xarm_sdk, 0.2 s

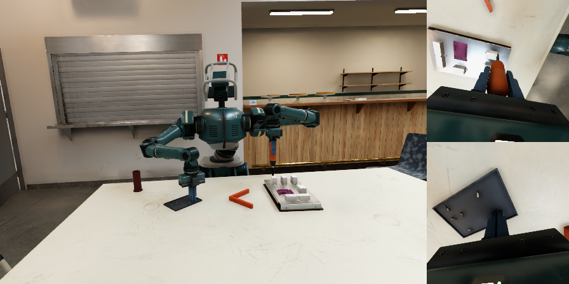R 500 -190 15, 0 0 -100, -42 91 0, 2. L 381 213 190, 0 0 -100, -100 5 0, 34. Base. Camera 1565 -147 467, -98 6 -18, 6 100 -4
right.set_servo_cartesian([500.5, -189.7, 15.0, -180.0, 0.2, -155.0])
right.set_gripper_position(12)
left.set_servo_cartesian([380.8, 212.5, 190.2, 179.8, 0.0, -92.9])
left.set_gripper_position(265)
base.move(0.0, 0.0, 0.0)

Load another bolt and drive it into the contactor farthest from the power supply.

right.set_servo_cartesian([500.0, -189.7, 11.7, -180.1, 0.2, -155.1])
right.set_gripper_position(0)
left.set_servo_cartesian([381.9, 212.4, 192.2, 179.7, 0.4, -93.0])
left.set_gripper_position(3)
base.move(0.0, -0.2, 0.0)
